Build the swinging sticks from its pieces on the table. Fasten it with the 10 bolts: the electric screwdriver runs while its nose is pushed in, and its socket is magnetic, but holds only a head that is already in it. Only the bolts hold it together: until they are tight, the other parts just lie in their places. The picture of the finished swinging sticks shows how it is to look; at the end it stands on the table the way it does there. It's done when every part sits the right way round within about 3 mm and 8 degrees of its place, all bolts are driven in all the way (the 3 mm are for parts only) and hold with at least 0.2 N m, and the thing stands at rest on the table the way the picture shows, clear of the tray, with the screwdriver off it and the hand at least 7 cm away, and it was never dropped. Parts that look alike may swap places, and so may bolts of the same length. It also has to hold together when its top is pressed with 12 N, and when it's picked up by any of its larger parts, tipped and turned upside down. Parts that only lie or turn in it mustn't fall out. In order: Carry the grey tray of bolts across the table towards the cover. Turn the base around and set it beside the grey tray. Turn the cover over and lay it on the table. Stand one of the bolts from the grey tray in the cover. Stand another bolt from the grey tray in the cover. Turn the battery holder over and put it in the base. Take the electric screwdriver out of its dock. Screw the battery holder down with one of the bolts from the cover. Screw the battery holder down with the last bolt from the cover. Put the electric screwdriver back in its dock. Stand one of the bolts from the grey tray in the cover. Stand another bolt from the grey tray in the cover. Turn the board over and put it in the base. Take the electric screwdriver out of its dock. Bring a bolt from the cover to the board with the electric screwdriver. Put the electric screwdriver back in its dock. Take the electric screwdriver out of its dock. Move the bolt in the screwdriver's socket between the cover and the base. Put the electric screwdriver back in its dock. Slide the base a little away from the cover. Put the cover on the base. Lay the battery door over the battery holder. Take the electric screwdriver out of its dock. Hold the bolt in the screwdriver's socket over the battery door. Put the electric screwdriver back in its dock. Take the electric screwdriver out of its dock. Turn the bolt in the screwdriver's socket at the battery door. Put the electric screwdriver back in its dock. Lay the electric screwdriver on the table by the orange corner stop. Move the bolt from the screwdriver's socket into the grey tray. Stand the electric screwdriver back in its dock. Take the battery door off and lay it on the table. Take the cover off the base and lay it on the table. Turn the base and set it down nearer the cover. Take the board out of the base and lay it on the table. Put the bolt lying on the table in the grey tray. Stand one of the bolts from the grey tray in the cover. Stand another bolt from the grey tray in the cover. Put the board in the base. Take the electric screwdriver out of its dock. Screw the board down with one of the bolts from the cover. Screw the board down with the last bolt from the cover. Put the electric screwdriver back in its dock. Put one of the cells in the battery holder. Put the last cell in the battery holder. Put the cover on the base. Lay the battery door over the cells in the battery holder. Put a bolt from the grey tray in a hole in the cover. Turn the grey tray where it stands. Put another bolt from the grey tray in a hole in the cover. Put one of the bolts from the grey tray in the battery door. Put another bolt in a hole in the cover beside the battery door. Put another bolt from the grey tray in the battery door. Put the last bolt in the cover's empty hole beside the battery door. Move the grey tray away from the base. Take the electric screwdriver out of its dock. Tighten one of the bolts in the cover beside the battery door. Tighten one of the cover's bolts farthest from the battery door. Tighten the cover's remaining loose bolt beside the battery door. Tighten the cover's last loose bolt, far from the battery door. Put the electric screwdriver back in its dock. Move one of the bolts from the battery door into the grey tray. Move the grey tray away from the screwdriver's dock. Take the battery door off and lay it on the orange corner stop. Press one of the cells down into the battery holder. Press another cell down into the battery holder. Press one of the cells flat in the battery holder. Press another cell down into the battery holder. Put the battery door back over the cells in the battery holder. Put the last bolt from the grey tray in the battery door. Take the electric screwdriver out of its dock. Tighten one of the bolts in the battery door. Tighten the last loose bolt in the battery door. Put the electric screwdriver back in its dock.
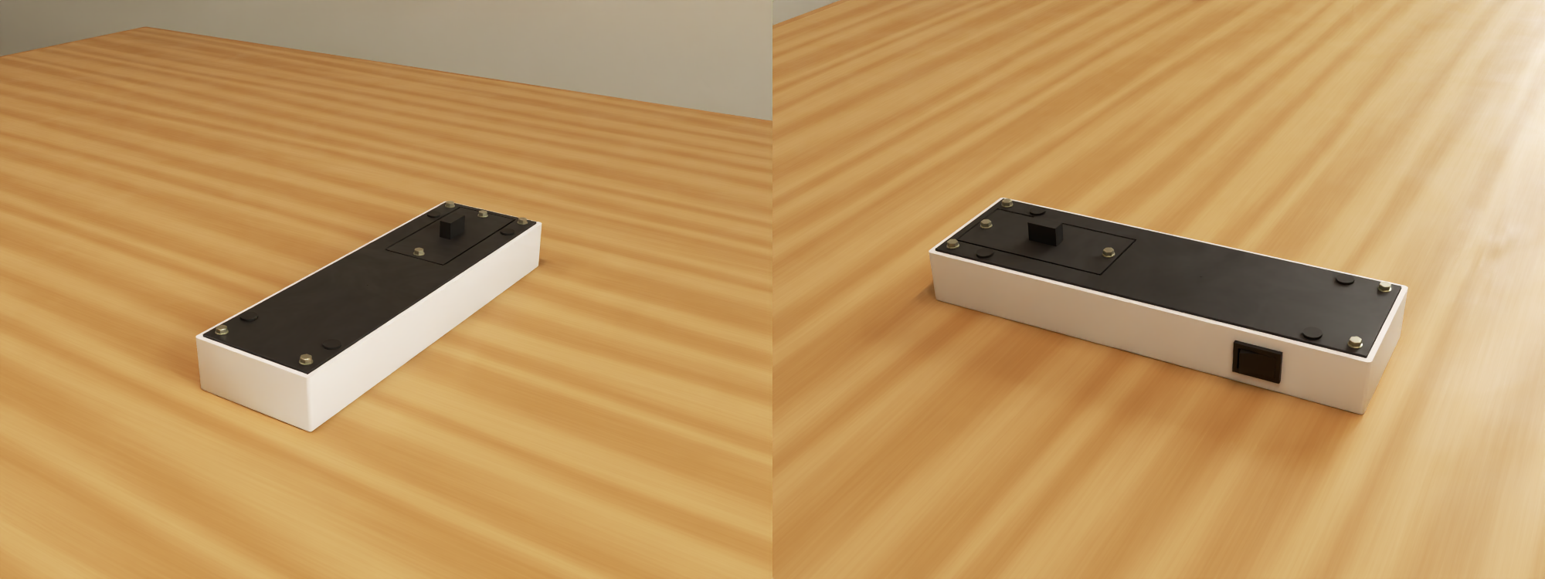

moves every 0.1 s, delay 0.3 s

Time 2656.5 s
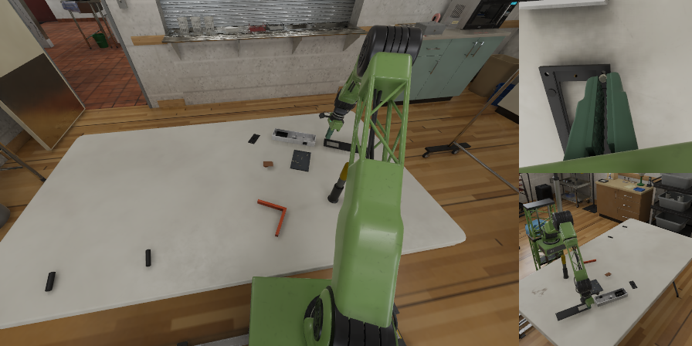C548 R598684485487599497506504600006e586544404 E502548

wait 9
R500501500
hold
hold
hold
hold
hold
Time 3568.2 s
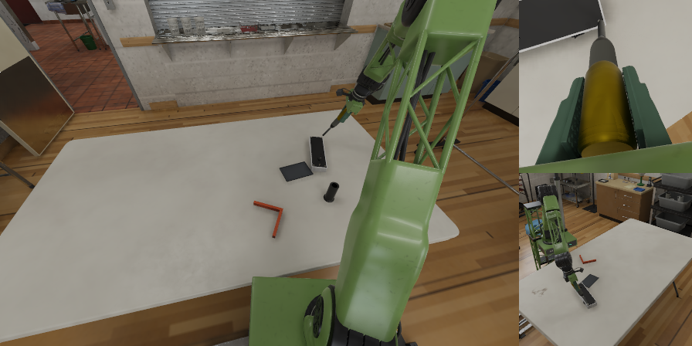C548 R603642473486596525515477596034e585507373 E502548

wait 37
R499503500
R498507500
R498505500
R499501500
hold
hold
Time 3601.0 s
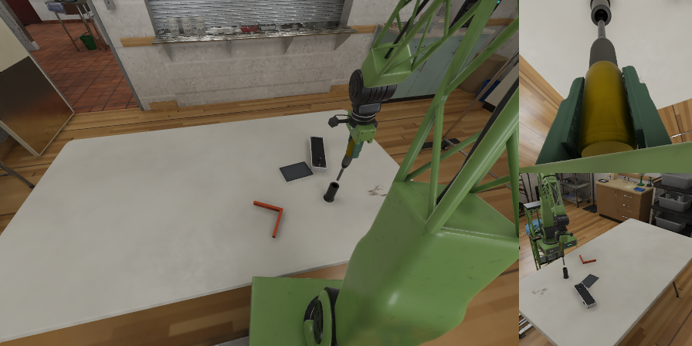C548 R582619381516599502499498600034e558467308 E502548

R500531502
R499531502
R498531500
R499527498
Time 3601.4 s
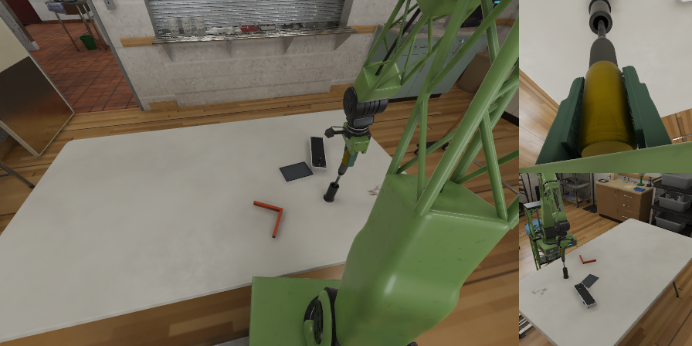C548 R582631382516599501500499600034e560471319 E502548

R500520498
R500511499
R499504500
R499501500
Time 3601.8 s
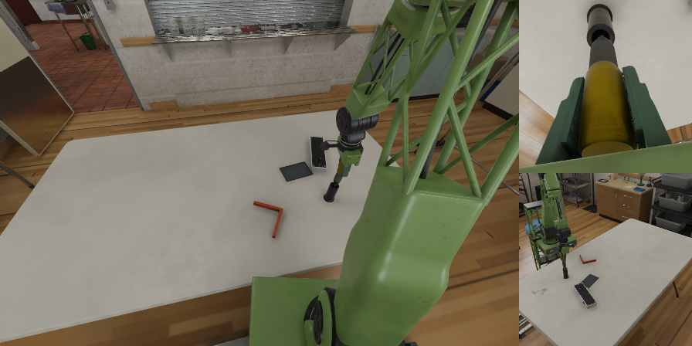C548 R581645382517599501499499600034e562477333 E502548

hold
hold
hold
hold
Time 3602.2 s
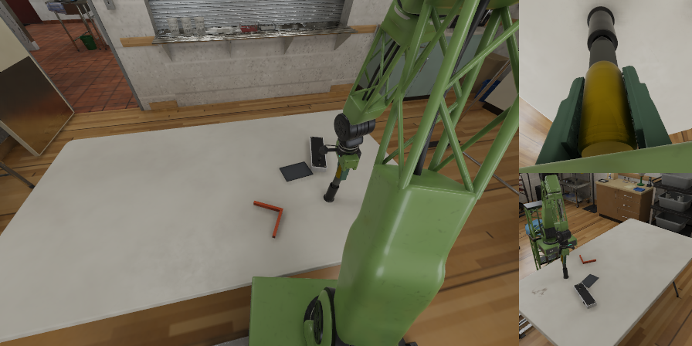C548 R581649382517599501499499600034e563479337 E502548

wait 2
R500501500
R500503500
R500504499
R500505499
R500505499
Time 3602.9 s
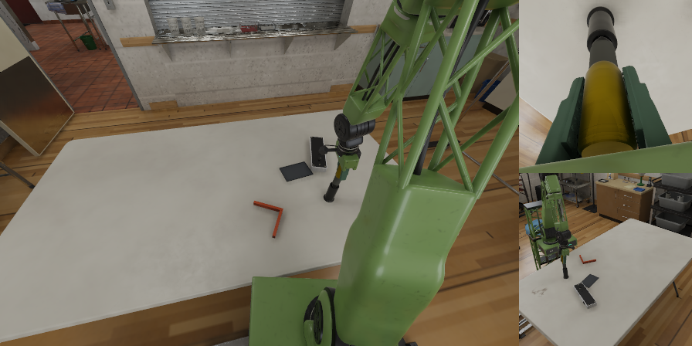C548 R581649382517599501499499600034e563479337 E502548

R500499500
hold
hold
hold
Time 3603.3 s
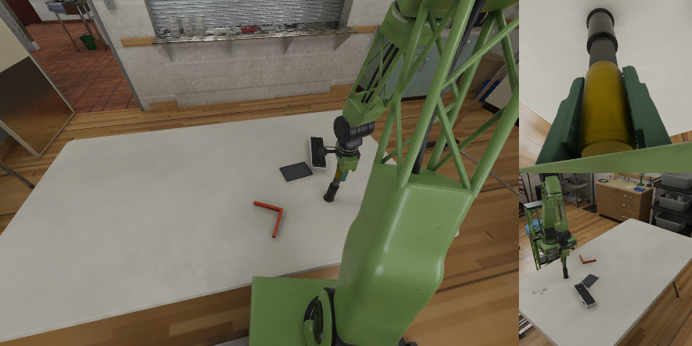C548 R581650382517599502500498600034e563480338 E502548

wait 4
R500500499500500500522
hold
hold
hold
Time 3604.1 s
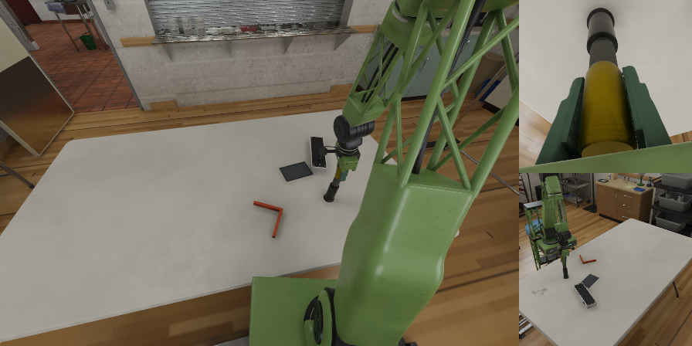C548 R581650382516599502500498600034e563480338 E502548

R500498500
R500487500
R500474500
R499464501
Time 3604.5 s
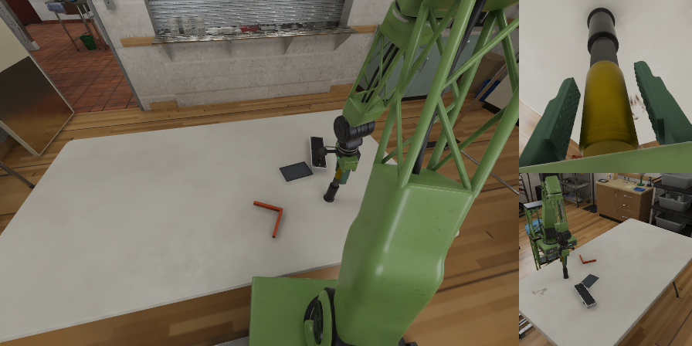C548 R581650381516599502500498600056e563479338 E502548

R499459503500502500500
R499462504500506500500
R499471506501511501500
R498484511503517502500
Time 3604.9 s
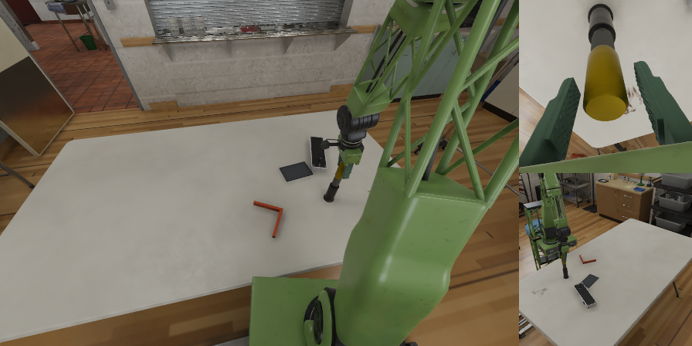C548 R581640382516599502499498600056e561474327 E502548

R498494514503522503506
R498500517503525503500
R498502517503527504500
R497500517503527504497
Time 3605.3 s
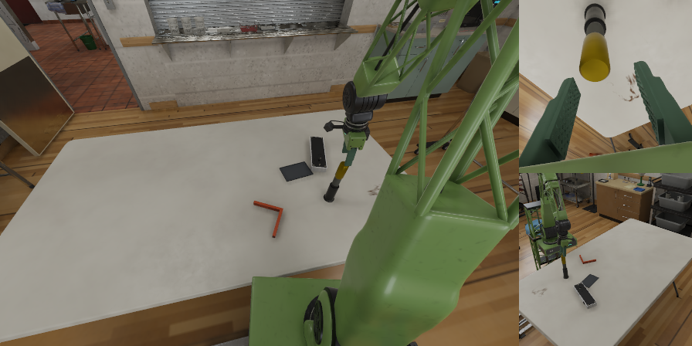C548 R580627385515599501516496599056e559470317 E502548

R497501517503527504500
R497504516502527504500
R497507515502526504500
R497510517502526503500
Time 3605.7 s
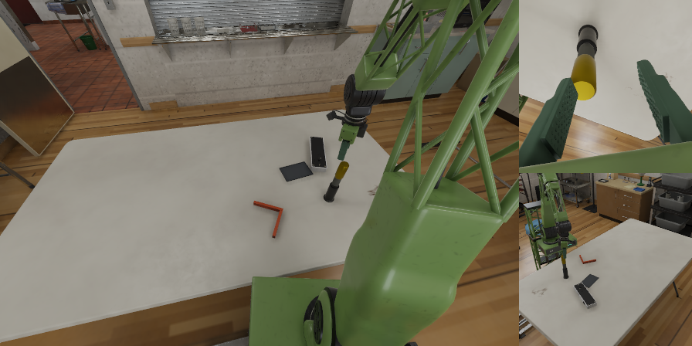C548 R579627392509600501554494584062e560472321 E502548

R496511516501527503504
R496511516501527504500
R496509516501526504500
R497510516500526504500
